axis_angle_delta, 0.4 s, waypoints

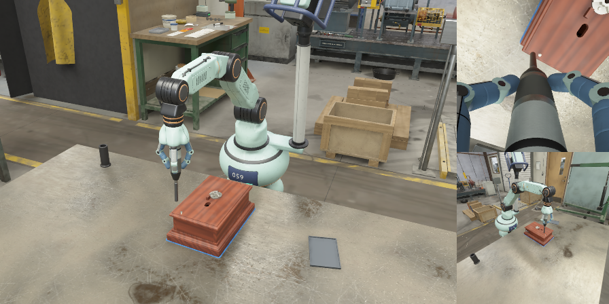R 586 -21 281, -1 -2 -100, 5 100 -2, 29, tips 0 -23 145, 22 13 145, -16 10 143. Base. Camera 1558 566 907, -82 -34 -45, -39 92 2

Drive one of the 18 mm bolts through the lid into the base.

position: 1.1 2.0 -1.0; rotation: 0.09 -0.13 0.99 2.6; gripper: 1.4; thumb: 0.1 1.8 -0.9; index: -2.5 -1.6 -1.5; middle: 1.9 -0.9 -1.1
base: 0.0 0.0 0.0
